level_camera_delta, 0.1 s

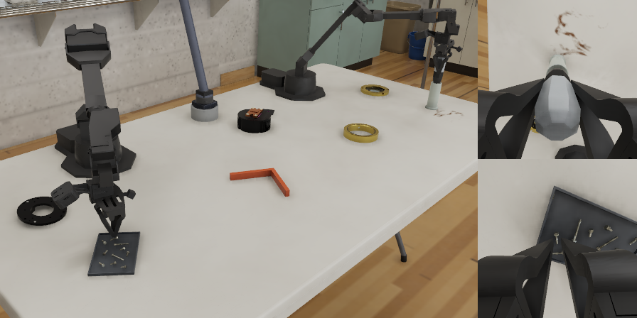R -277 676 962, 0 100 0, 48 0 -88, 10. L 767 550 1867, -1 100 1, -51 0 -86, 33. Camera 703, 1 45 89, 100 -2 0

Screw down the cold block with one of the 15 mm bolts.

R500504500 L500500500500500500496
